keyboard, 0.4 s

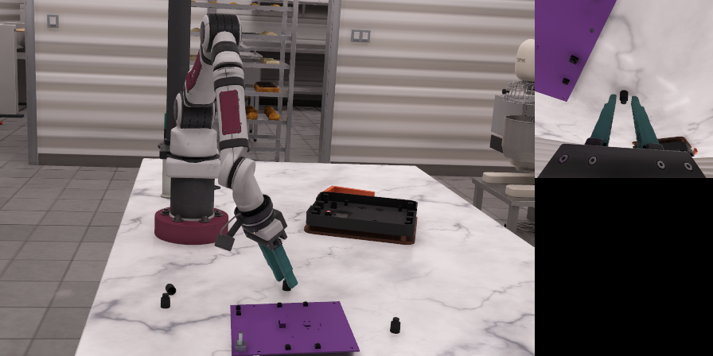R 57 473 1245, 40 87 29, -58 -1 81, 27. Camera 498, 1 22 97, 100 -5 0

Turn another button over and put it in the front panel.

> f8 x17
